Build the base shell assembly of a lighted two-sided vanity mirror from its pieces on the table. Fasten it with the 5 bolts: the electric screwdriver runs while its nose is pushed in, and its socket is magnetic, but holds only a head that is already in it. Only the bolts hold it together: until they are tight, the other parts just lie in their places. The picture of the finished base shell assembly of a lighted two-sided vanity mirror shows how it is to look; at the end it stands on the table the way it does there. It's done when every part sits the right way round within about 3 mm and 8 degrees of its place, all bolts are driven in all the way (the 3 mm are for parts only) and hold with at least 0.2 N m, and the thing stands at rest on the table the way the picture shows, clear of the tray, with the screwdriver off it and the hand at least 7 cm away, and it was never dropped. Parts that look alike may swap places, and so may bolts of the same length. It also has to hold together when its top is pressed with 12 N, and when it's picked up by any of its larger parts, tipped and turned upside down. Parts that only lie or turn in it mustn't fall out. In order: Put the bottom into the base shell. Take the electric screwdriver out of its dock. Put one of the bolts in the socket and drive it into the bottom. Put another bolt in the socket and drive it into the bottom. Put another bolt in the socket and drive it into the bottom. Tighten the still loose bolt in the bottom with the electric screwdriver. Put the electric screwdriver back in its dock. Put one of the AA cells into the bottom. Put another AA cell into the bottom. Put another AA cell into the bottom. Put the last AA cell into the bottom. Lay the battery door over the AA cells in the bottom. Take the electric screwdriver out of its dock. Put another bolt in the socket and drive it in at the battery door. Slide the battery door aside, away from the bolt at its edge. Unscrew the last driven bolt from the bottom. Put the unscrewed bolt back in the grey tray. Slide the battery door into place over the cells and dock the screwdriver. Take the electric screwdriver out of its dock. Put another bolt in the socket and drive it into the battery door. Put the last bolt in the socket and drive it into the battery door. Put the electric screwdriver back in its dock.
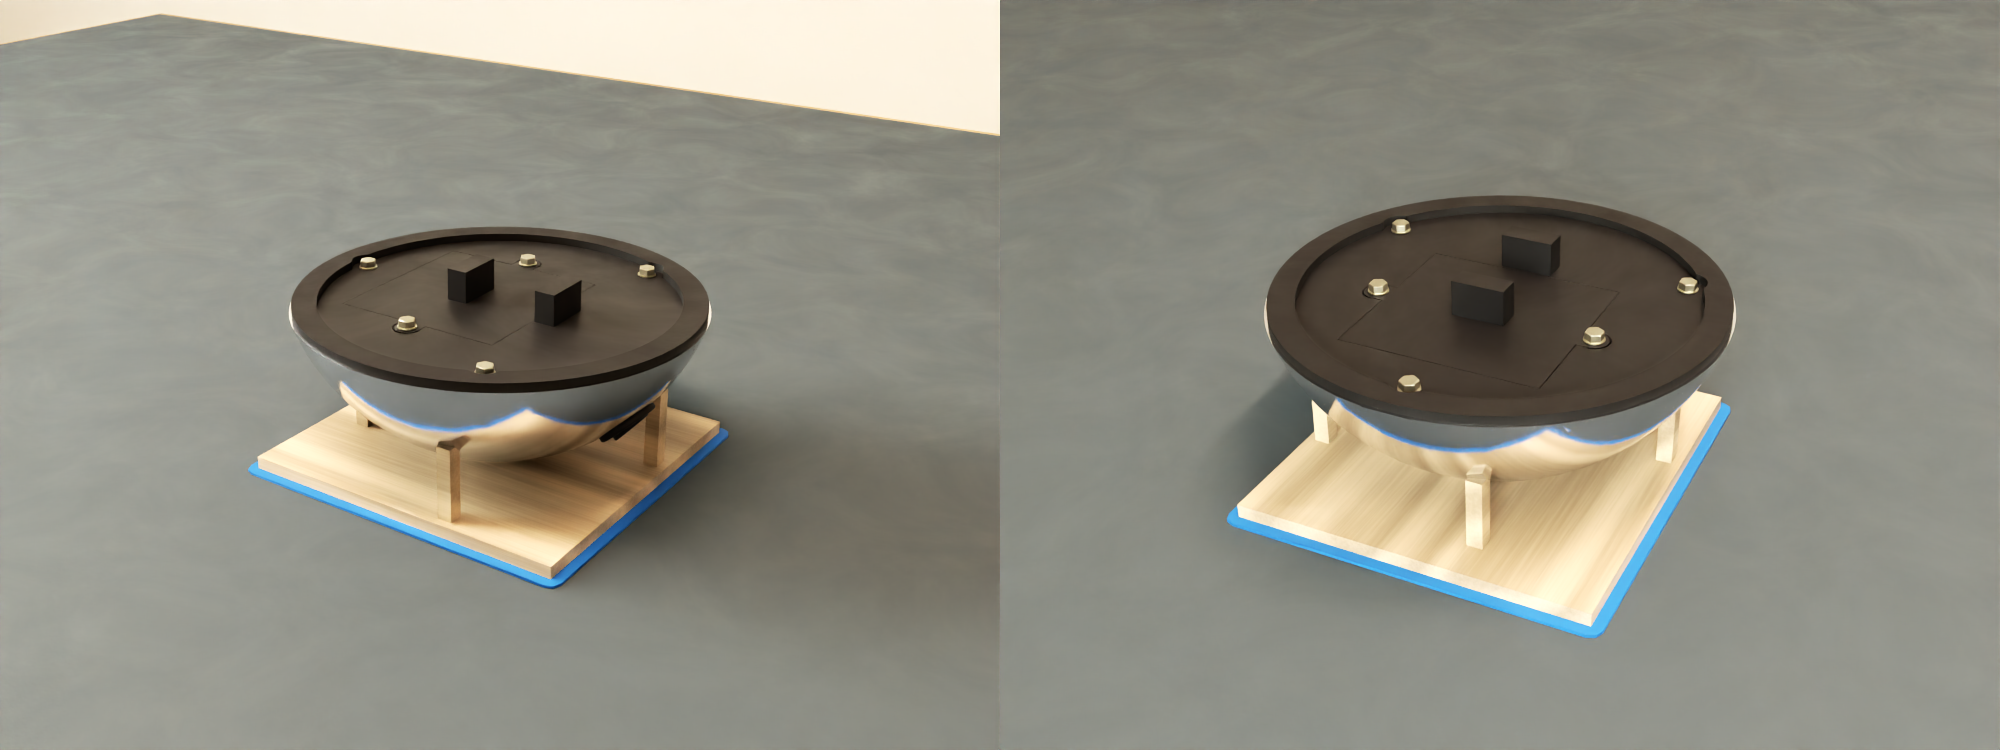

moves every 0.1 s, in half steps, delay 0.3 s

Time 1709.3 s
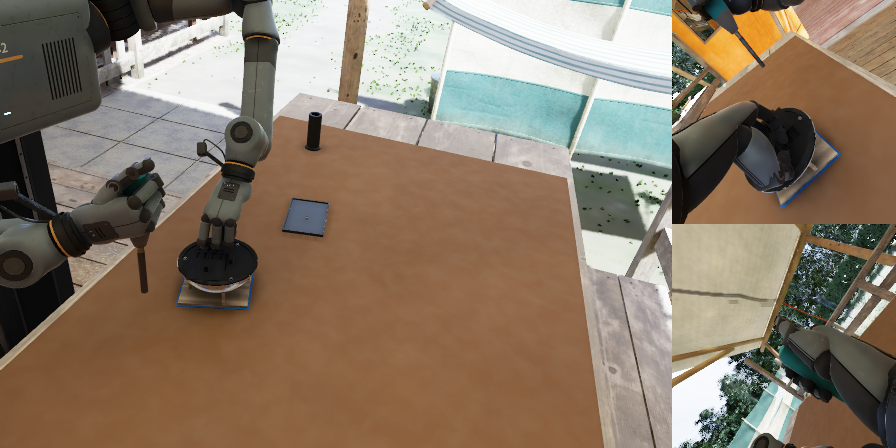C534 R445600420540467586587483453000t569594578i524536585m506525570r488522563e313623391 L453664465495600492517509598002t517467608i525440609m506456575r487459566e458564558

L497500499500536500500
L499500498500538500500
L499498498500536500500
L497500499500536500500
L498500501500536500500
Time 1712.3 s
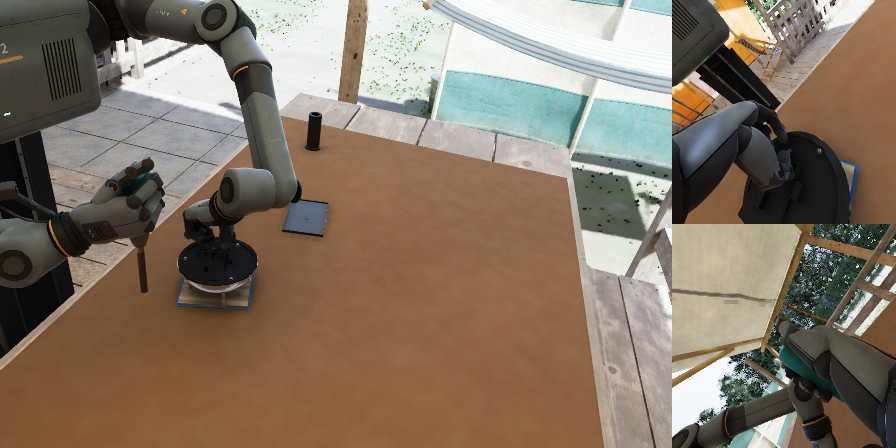C534 R445600420540467586587483453000t569594578i524536585m506525570r488522563e313623391 L455664463494599509577510437002t517467608i525440609m506456575r487459566e453572510

L495498504500536500500
L495498504500536500500
L495498504500536500500
L495498504499536498500
L495498504499536498500
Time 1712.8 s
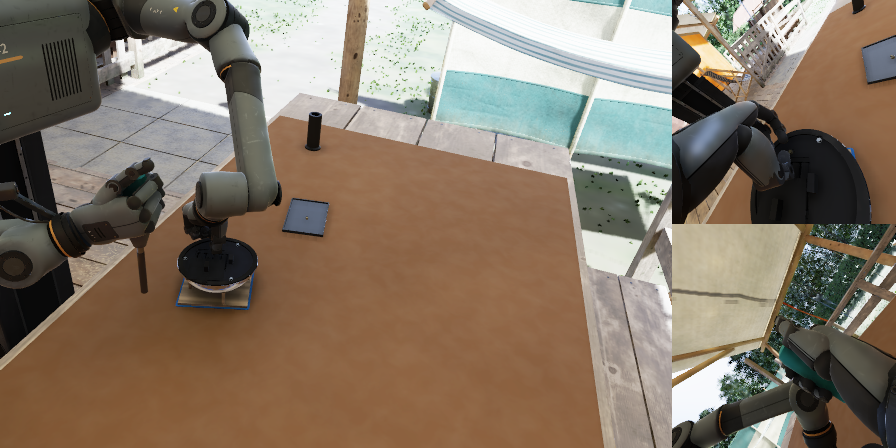C534 R445600420539467586587483453000t569594578i524536585m506525570r488522563e313623391 L455664462497599510551510415002t517467608i525440609m506456575r487459566e450570506

L495498504500536500500
L498498505500536500500
L496500506500536500500
L496498506502536499500
L498498507502536499500
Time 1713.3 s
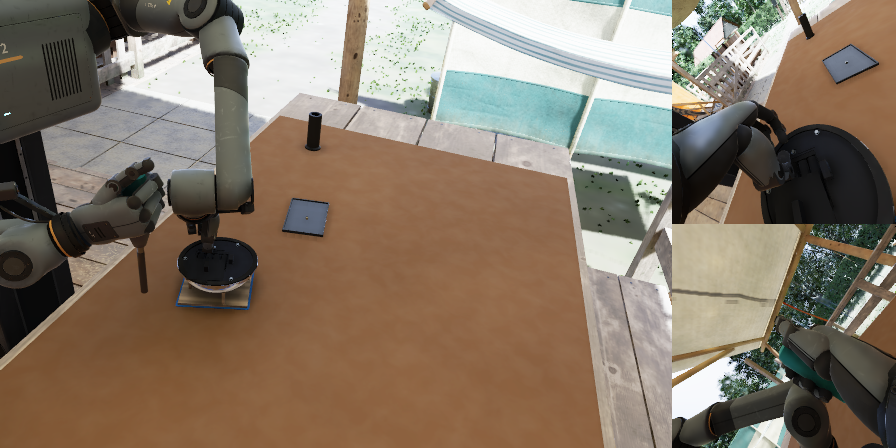C534 R445600420539467586587483453000t569594578i524536585m506525570r488522563e313623391 L454663462501600510519509402002t517467608i525440609m506456575r487459566e447565503

L500498506500536500500
L500498506500536500500
L500498506500536500500
L502498506500536500500
L502500506500536500500
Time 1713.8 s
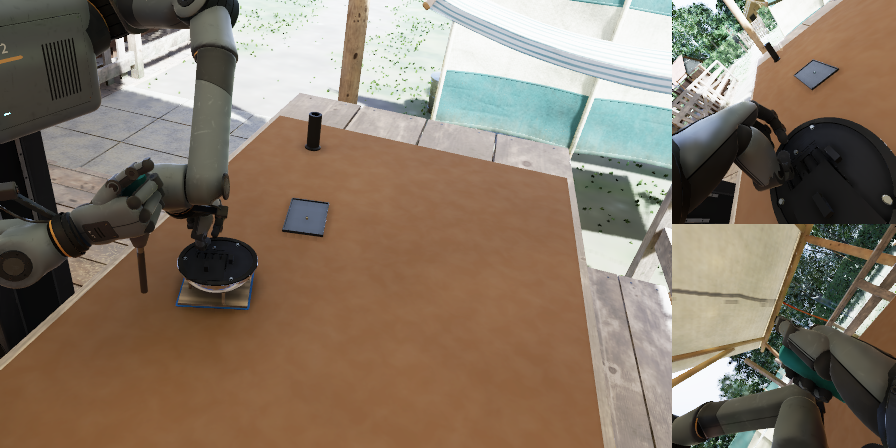C534 R445600420539467586587483453000t569594578i524536585m506525570r488522563e313623391 L453663463505599509482510402002t517467608i525440609m506456575r487459566e445560502

L501500504500534500500e490476497
L501500502500522500500
hold
hold
hold
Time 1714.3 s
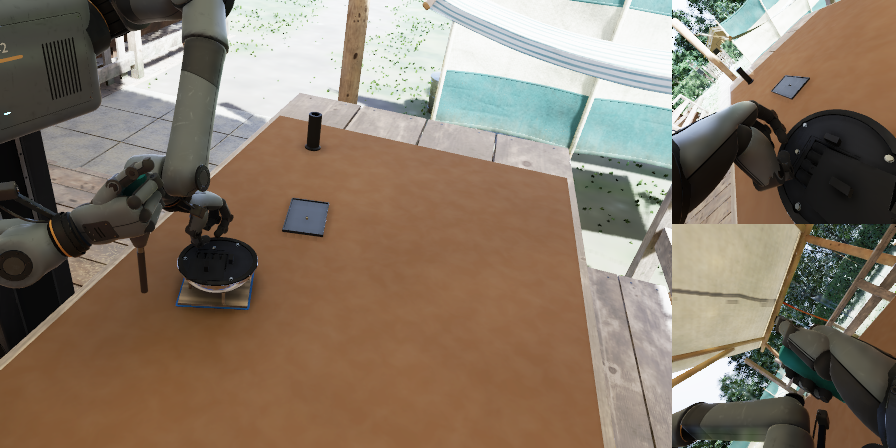C534 R445600420539467586587483454000t569594578i524536585m506525570r488522563e313623391 L452663464507599507454510412002t517467608i525440609m506456575r487459566e444555502

hold
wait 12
L502500499
L504504494
L506506492
L507506489499500498500
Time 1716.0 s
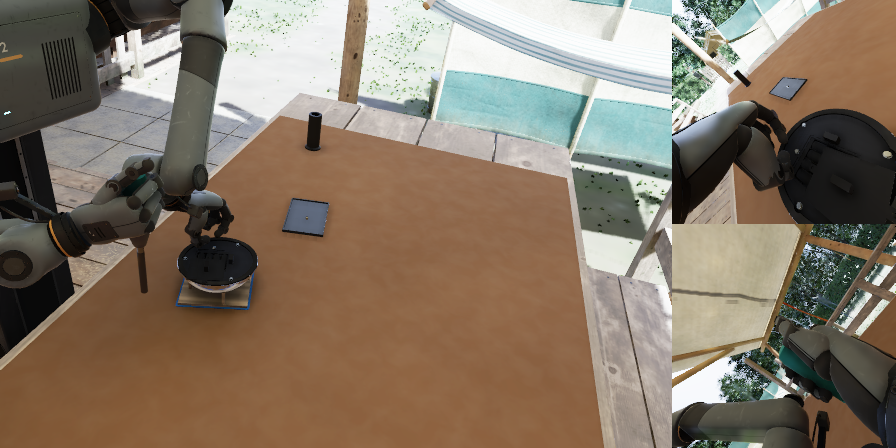C534 R445600420539467586587483453000t569594578i524536585m506525570r488522563e313623391 L452663464507599507453510412002t517467608i525440609m506456575r487459566e443554501

L507506491
L503506497
L500504500
L500504500
L500504500
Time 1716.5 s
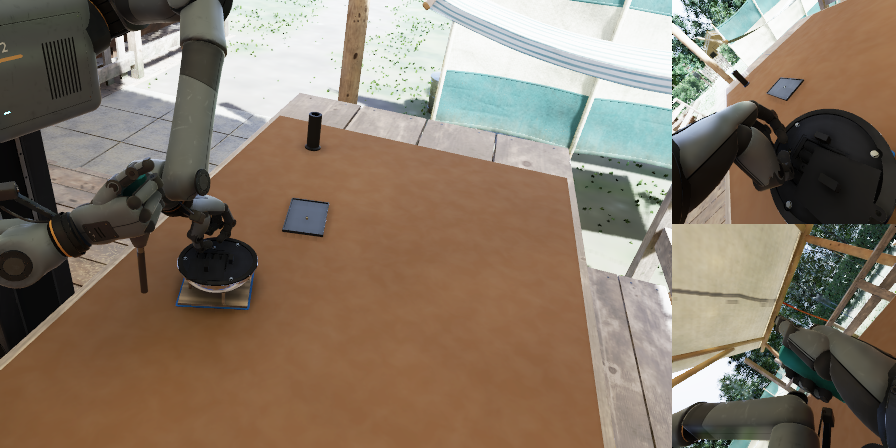C534 R445600420540467586587483453000t569594578i524536585m506525570r488522563e313623391 L454665462508599507453510412002t517467608i525440609m506456575r487459566e443556500

hold
hold
hold
hold
hold
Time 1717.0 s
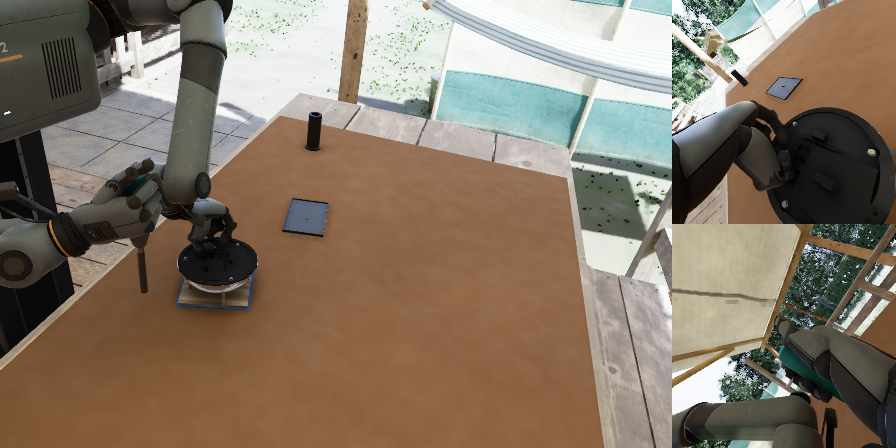C534 R445600420539467586587483453000t569594578i524536585m506525570r488522563e313623391 L454666461508599507453510412002t517467608i525440609m506456575r487459566e443557500

hold
hold
L498502501
hold
L498502501
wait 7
Lt500495500i500505500
hold
Li500505500
Lt500497500i500505500
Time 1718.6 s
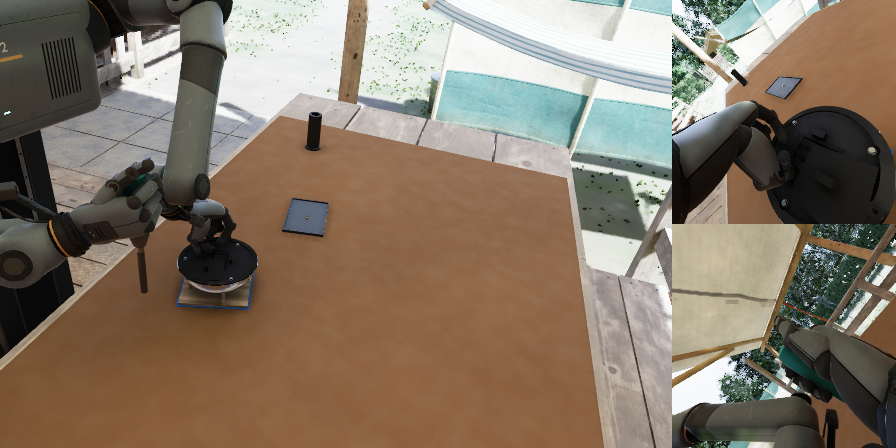C534 R445600420539467586587483453000t569594578i524536585m506525570r488522563e313623391 L454667461508599507453510412002t517467608i525440609m506456575r487459566e443558499

Lt500502500i500505500
Lt500500499i500501499m500500499
Lt501497498i500502497m500500497r500500497
hold
Lt501495499i500503499m500500497r500500497
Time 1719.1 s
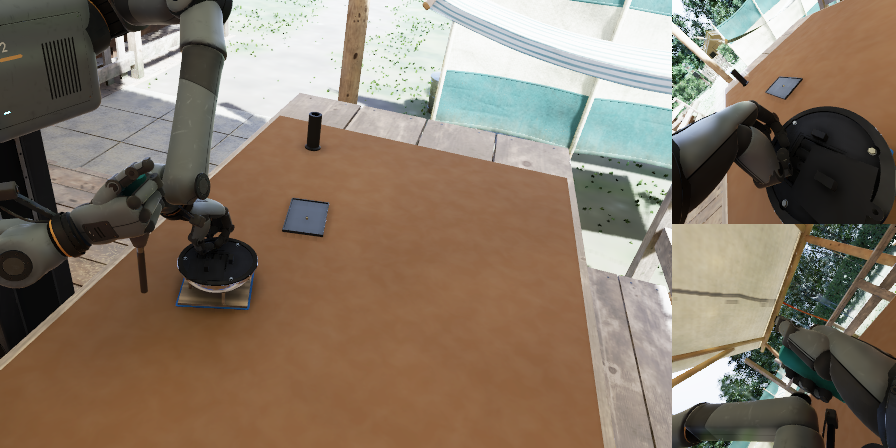C534 R445600420539467586587483453000t569594578i524536585m506525570r488522563e313623391 L454666461508599507453510412000t517464608i524447610m506456575r487459566e443558499

Lt501496499m500500497r500500497
Lm500500497
Li500504498m500500497r500500497
Lm500500497r500499498
Lr500499498
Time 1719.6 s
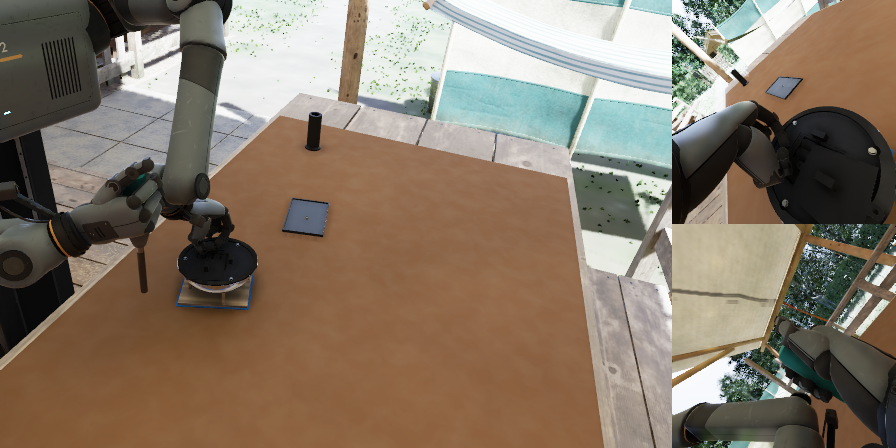C534 R445600420539467586587483453000t569594578i524536585m506525570r488522563e313623391 L454666461508599507453510412000t517462607i525446609m506456570r487459562e443558499

hold
hold
hold
L500500500500490500500
L499500498500474500500
L499500498501464502500
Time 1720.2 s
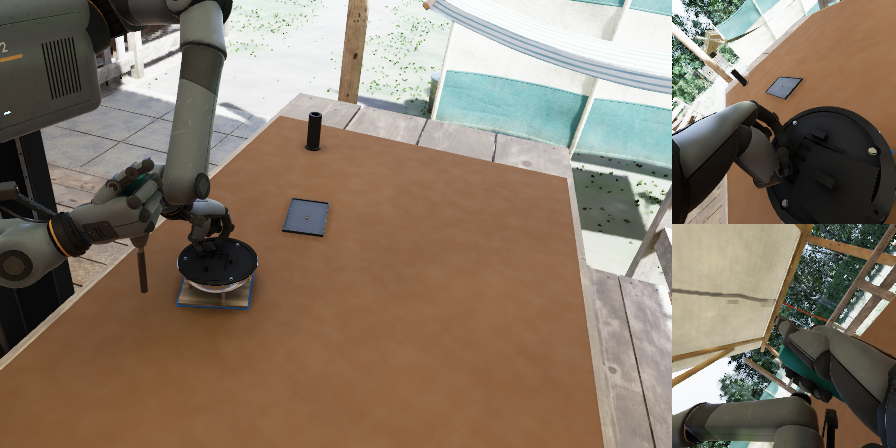C534 R445600420539467586587483453000t569594578i524536585m506525570r488522563e313623391 L454666461508599507453510412000t517462607i525447609m506456567r487458559e443558499

L499500498501464502500
L499500498500464500500
L499500498500464500500i500503499
L501500497500462500500
L501500497498462501500
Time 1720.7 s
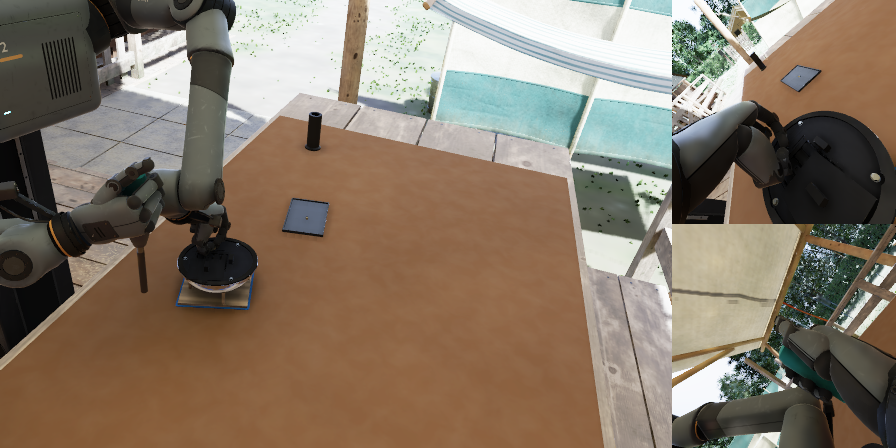C534 R445600420540467586587483453000t569594578i524536585m506525570r488522563e313623391 L454666462505599509478510403000t517462607i524447608m506456567r487458559e444561500

L501500497498464501500
L501500497500464500500
L501500497500464500500
L501500497500464500500
L502500499500464500500
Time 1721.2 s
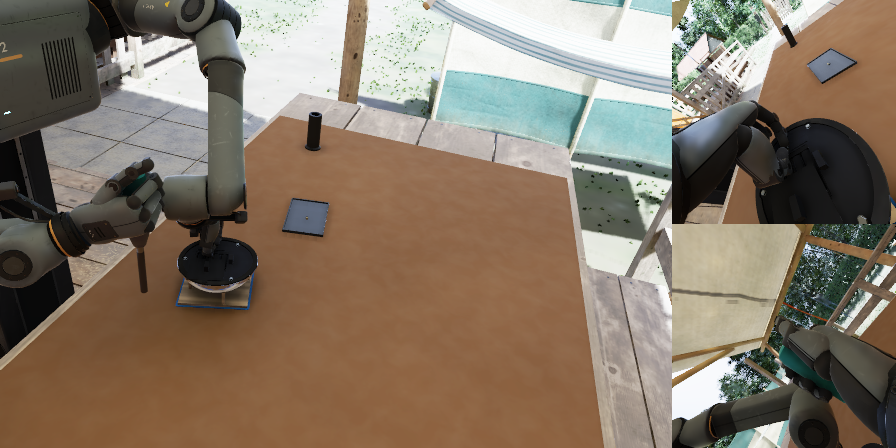C534 R445600420540467586587483453000t569594578i524536585m506525570r488522563e313623391 L455666462502599510512510401000t517462607i524447609m506456567r487458559e447567501

L502500499500464500500
L502500499500462500500
L502500499500464500500
L502500499500464500500
L502500499499464498500e509504514
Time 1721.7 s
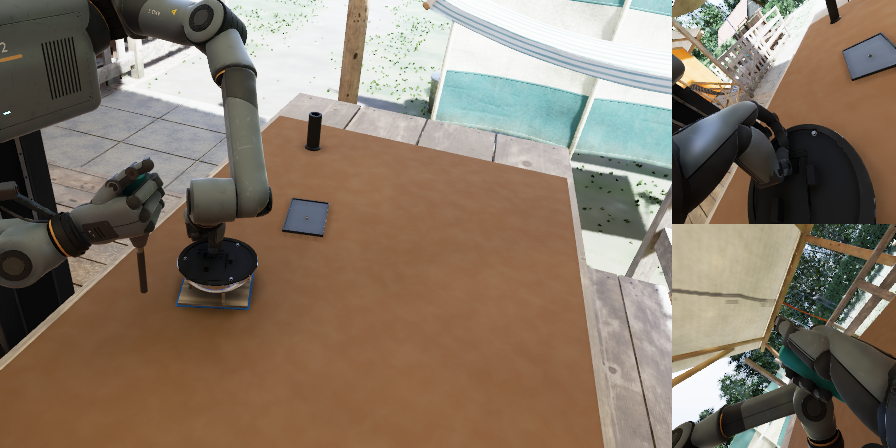C534 R444600420540467586587483453000t569594578i524536585m506525570r488522563e313623391 L455666462498599511545510411000t517462608i524447609m506456567r487458559e449571504

Re500500500 L502500499497462499500
L502500499498462501500
L503500501500464500500
L503500501500464500500
L503500501500464500500
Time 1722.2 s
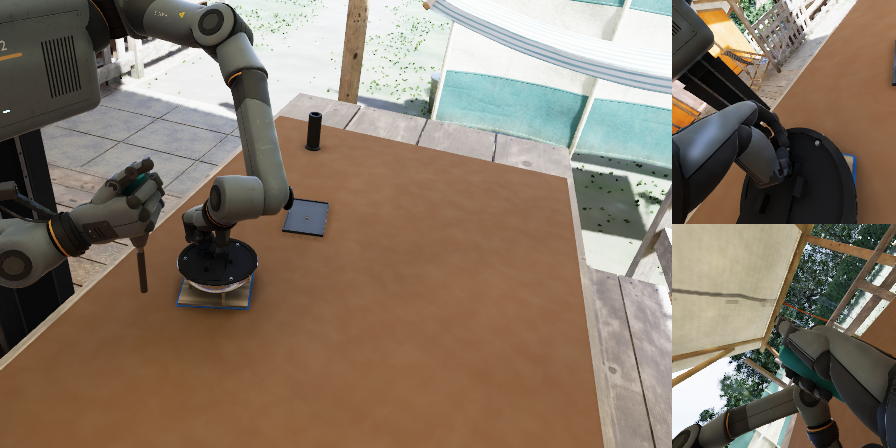C534 R444600420540467586587483453000t569594578i524536585m506525570r488522563e313622391 L455666463495599509573510432000t517462607i524447609m506456567r487458559e452574508

L503500501500464500500e511498524
L503500501500462500500
L503500501498462501500
L503500501498464501500
L501500504500464500500
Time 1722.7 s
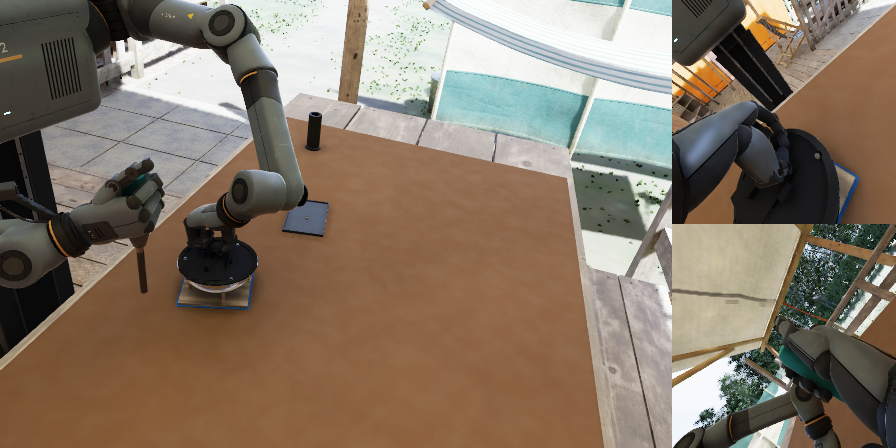C534 R445600420540467586587483453000t569594578i524536585m506525570r488522563e313623391 L455666463493599508591510461000t517462608i524447609m506456567r487458559e455575514

L503500503500464500500
L503500501500464500500
L501500502500464500500
L501500504498462501500
L501500504498462501500
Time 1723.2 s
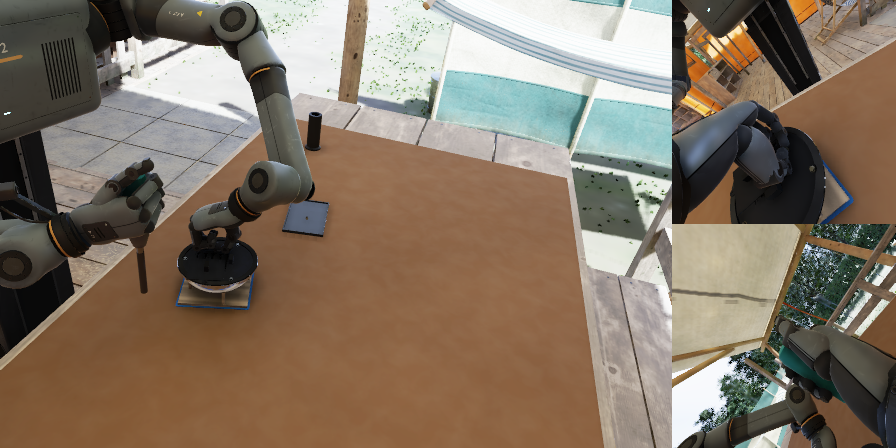C534 R445600419539467586587483453000t569594578i524536585m506525570r488522563e313623391 L455666464490599505599510494000t517462608i524447609m506456567r487458559e458575522

L501500504500464500500
L501500504500464500500e505488532
L501500504499464498500
L501500504499464498500
L501500504498462501500
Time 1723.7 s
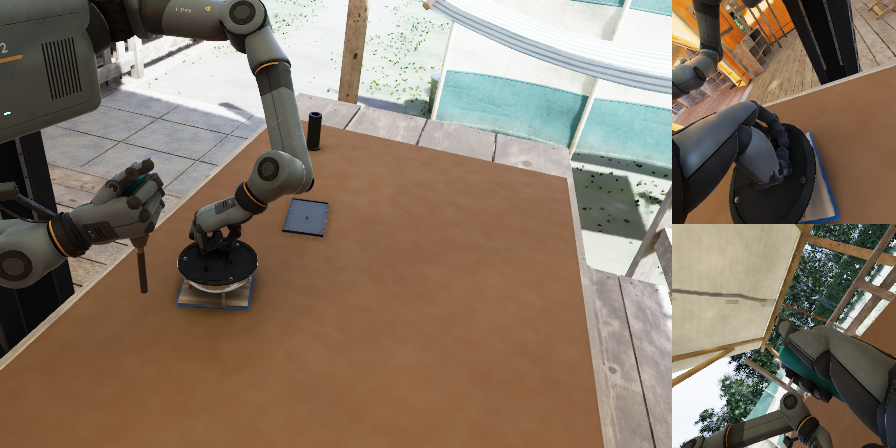C534 R445600420539467586587483453000t569594578i524536585m506525570r488522563e313623391 L455666464489599501595510528000t517462608i524447609m506456567r487458559e460574532

L501500504498462501500
L501500504500464500500
L501500504500464500500
L501500504499464498500
L499500504499464498500
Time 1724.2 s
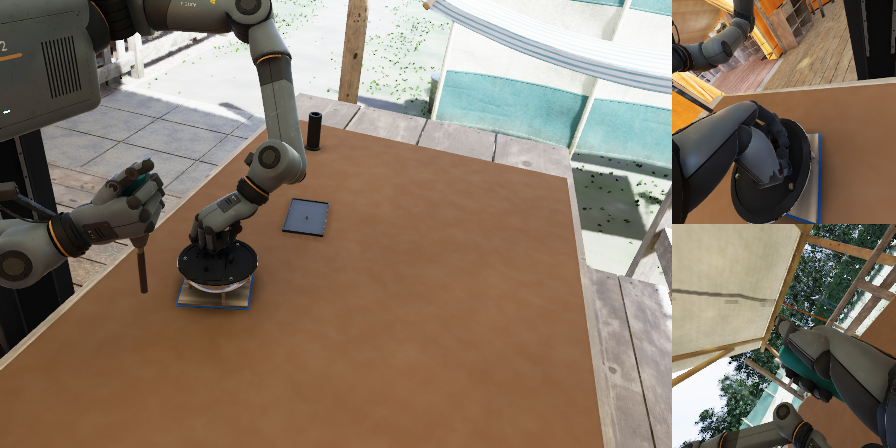C534 R445600420539467586587483453000t569594578i524536585m506525570r488522563e313623391 L454666464490599497580510559000t517462608i524447609m506456567r487458559e460572542

L499500504500462500500
L501500504498462501500
L499500504498464501500
L499500504500464500500
L499502504500464500500
